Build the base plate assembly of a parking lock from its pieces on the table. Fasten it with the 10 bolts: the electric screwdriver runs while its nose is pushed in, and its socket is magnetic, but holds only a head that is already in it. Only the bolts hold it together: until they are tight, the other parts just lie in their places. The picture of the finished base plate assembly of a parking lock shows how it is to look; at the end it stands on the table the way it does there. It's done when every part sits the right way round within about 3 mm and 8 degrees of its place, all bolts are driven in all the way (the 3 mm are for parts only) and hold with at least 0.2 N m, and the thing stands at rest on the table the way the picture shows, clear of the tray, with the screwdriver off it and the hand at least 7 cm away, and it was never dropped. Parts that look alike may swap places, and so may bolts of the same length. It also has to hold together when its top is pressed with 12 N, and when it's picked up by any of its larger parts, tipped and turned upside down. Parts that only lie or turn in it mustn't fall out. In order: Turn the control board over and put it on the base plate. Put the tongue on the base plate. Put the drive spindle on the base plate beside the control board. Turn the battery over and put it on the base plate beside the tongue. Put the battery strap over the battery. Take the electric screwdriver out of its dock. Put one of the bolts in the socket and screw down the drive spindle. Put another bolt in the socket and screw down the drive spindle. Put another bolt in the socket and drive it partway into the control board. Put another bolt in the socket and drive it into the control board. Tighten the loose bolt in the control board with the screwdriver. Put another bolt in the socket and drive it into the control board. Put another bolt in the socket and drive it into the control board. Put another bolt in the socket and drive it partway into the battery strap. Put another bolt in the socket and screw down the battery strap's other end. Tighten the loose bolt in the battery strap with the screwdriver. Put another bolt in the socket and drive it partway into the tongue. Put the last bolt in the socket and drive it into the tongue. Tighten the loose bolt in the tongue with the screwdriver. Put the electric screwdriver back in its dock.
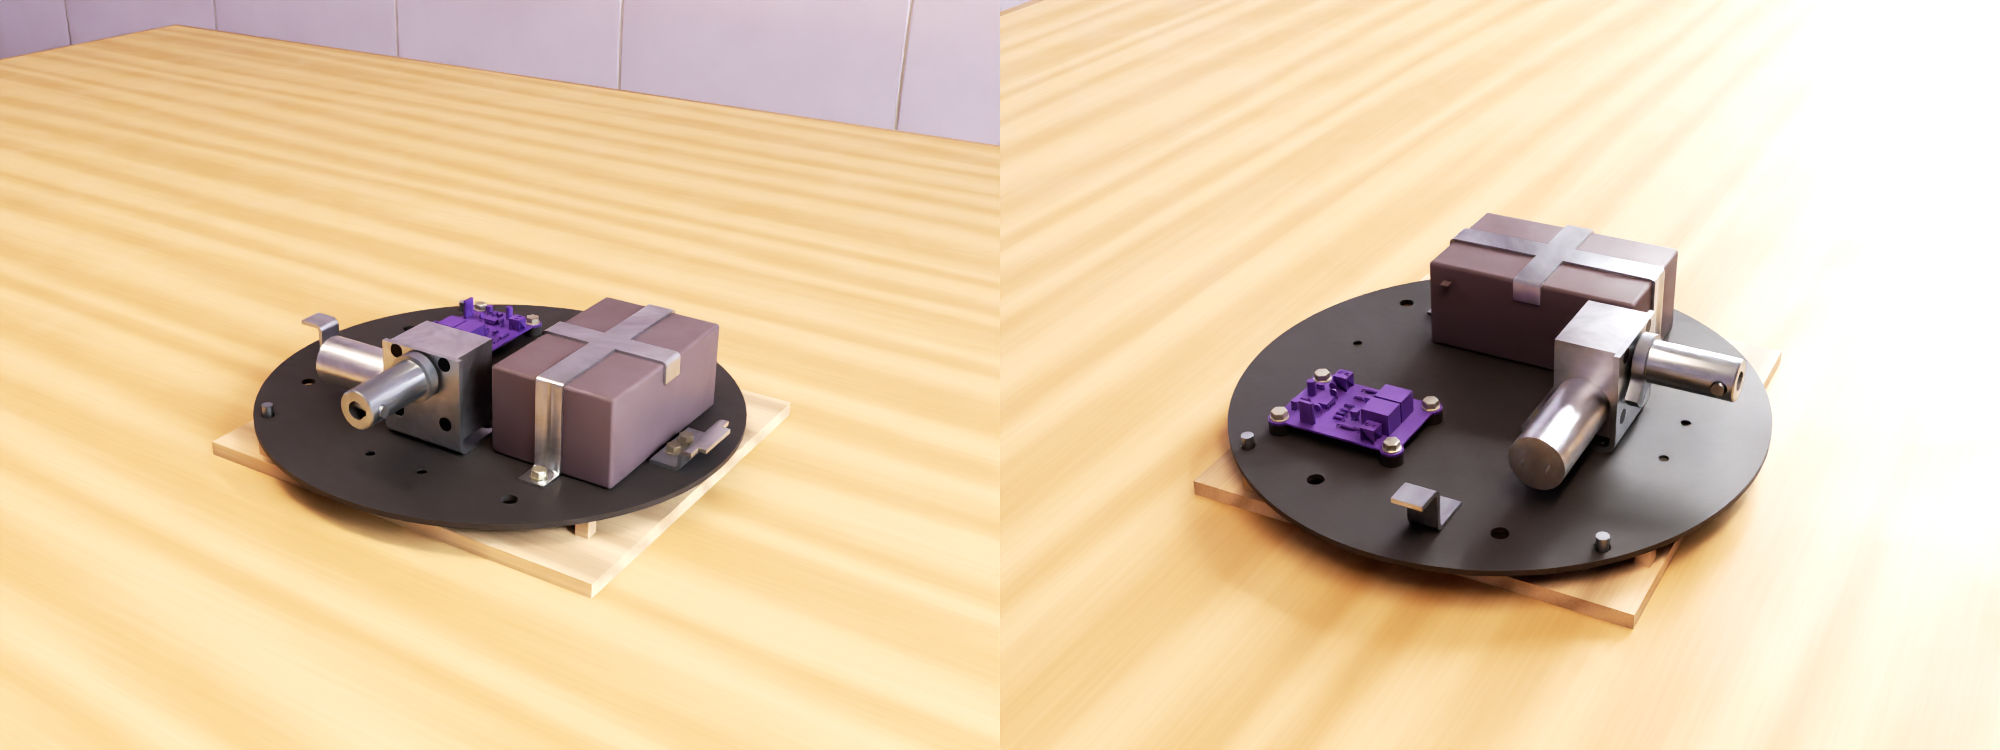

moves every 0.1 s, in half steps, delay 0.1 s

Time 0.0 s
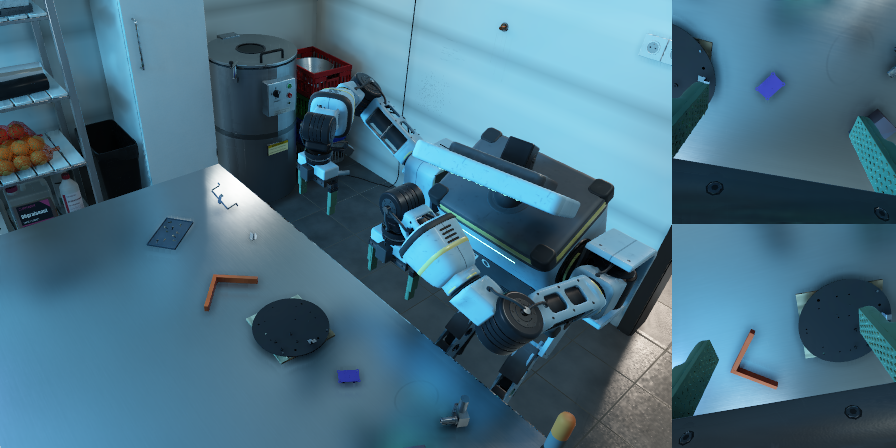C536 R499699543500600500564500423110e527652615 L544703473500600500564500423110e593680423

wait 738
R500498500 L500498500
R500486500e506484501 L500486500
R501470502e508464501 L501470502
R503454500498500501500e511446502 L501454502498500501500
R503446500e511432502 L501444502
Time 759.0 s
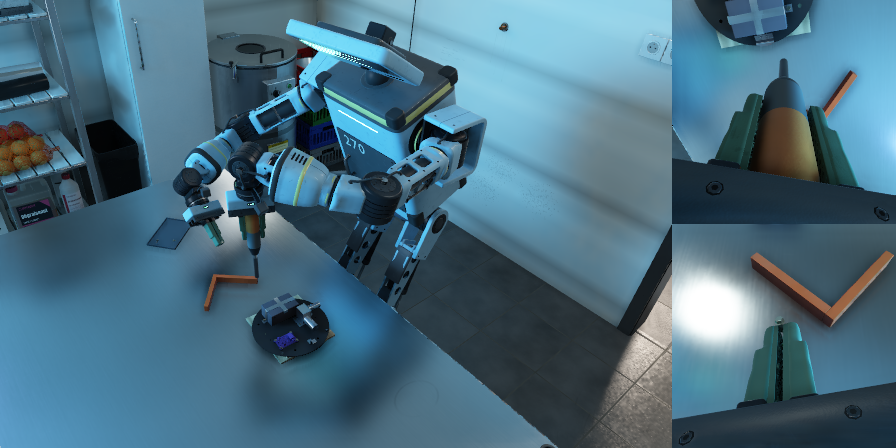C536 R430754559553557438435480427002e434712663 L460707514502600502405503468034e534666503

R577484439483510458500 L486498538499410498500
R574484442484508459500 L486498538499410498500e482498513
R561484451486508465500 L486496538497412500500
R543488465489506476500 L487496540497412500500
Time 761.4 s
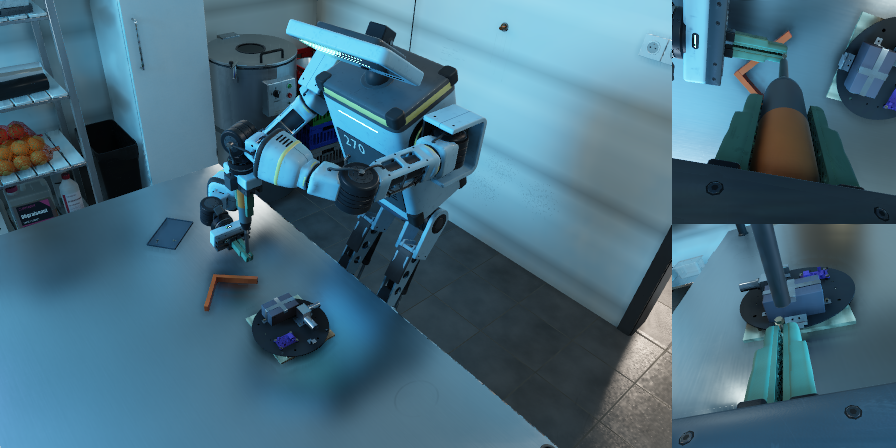C536 R453749540563519424423500436002e446725653 L452707539501600501564500423034e523668514

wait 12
L502500503
L504504505499500498500
L504508505
L504508505499500498500
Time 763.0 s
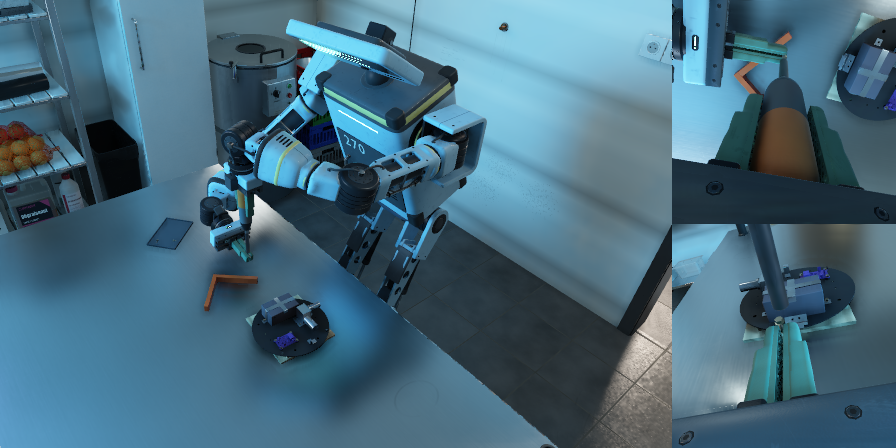C536 R453749540563519424423500436002e446725653 L452707540501600500564499423034e523668514

L502506503
L500502500
hold
L500498500
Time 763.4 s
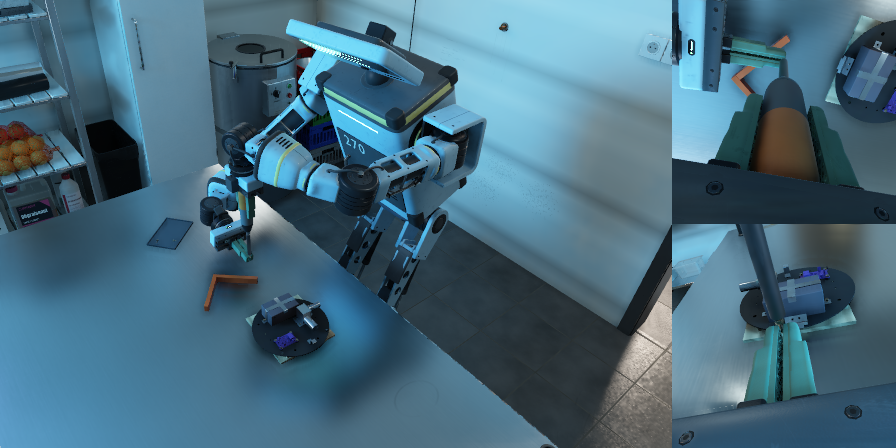C536 R453749540563519424423500436002e446725653 L453709541502600500564498423034e522669514

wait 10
L500500500
L500502500500502500500
L501504502500516500500
L500502500500532500500
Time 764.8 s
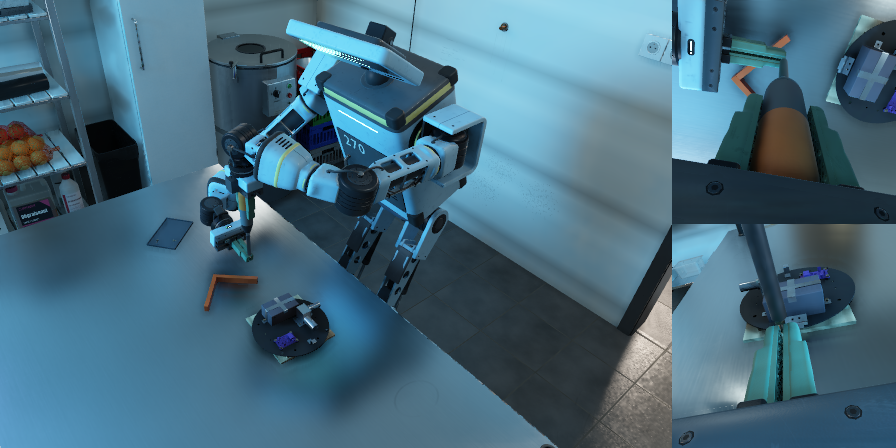C536 R453749540563519424423500436002e446725653 L453710540502600500564499423034e523669514

L500500500502546499500
L500500500502558499500
L500500500500564500500
L502500499500564500500
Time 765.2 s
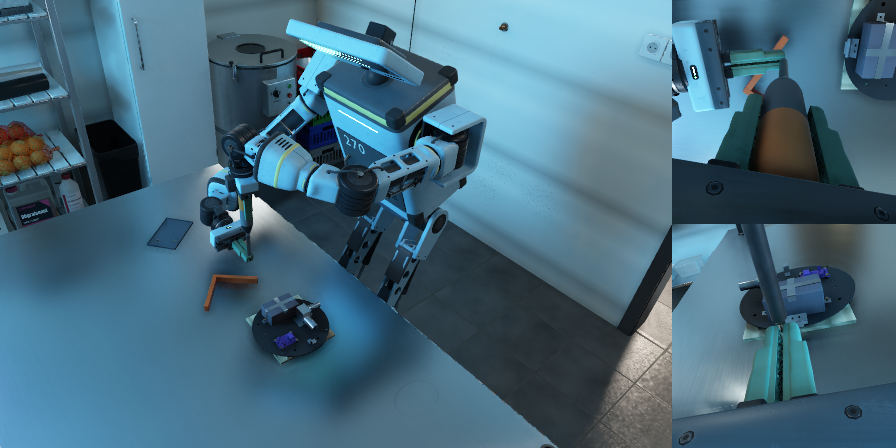C536 R453749540563519425423500436002e446725653 L453710540502600500541499409034e522669514

L502500499502564499500
L502498499502564499500
L500498500500566500500
L500498500500566500500
